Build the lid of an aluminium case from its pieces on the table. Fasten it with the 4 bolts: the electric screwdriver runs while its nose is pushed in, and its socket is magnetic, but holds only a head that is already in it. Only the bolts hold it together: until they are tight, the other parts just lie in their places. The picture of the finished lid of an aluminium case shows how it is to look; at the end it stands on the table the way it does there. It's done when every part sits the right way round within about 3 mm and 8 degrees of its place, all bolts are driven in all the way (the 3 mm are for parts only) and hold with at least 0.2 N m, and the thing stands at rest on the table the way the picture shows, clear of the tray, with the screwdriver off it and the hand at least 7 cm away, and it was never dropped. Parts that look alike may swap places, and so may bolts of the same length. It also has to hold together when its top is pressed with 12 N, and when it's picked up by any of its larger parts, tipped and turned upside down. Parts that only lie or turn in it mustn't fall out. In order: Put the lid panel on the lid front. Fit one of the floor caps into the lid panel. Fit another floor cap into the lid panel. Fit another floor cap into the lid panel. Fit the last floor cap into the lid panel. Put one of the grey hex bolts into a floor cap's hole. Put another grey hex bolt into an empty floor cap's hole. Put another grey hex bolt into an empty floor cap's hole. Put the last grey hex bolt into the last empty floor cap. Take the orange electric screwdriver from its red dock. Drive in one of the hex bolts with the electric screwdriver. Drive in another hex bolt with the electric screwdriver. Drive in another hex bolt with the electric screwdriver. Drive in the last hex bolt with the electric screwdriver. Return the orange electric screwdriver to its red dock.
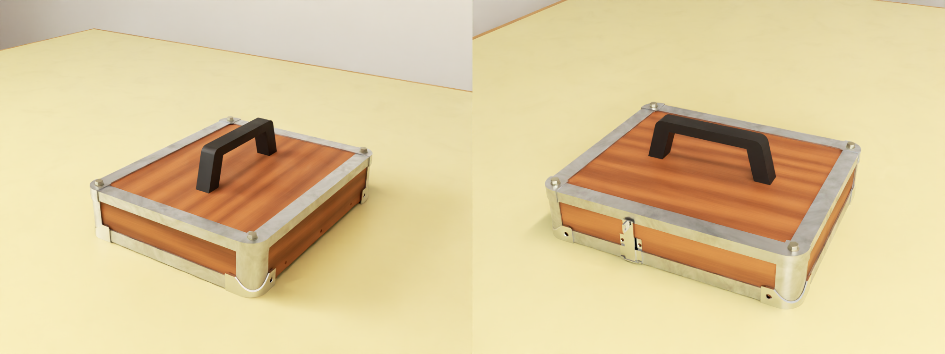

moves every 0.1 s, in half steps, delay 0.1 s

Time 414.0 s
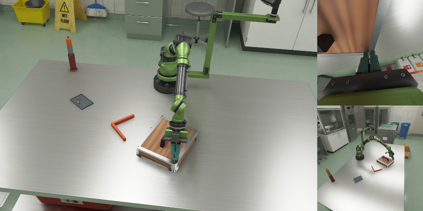C539 R524753471497588453598493480008e531667567

hold
R500506503
R500504500
hold
hold
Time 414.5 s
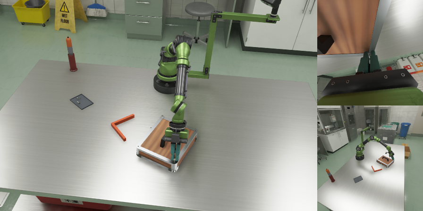C539 R524754471497588453598493480008e531667566

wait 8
R498500501500500500515
R498500501500500500507
hold
R500500500
hold
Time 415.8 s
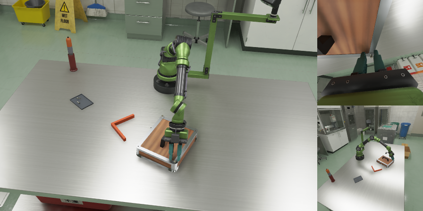C539 R523754471497588454598493480023e531667566

hold
hold
hold
hold
hold
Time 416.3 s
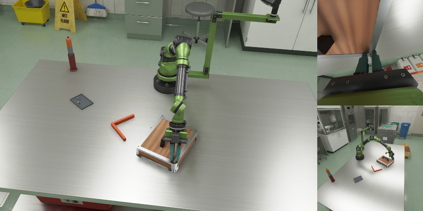C539 R524754471497588454598493480015e531667566

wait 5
R501496502
R500490503
R498484504500500500515
R500480506
R501480507
R500484506
